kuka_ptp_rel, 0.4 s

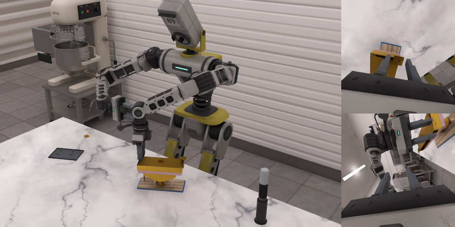R joints 51 54 -68 105 -20 42 -6, 410 -42 260, 0 100 0, 0 0 -100, 44. L joints 103 15 -122 80 -72 64 -3, 497 74 129, 1 0 -100, -87 -50 -1, 42. Torso joints 410. Base. Camera 1642 1181 1031, -71 -58 -41, -63 78 -2

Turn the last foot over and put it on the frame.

R: PTP_REL {A1 3.26, A2 7.44, A3 -2.31, A4 1.07, A5 -8.11, A6 4.05, A7 -0.55}
L: PTP_REL {A1 2.98, A2 0.87, A3 1.76, A4 0.93, A5 1.71, A6 3.13, A7 -0.35}
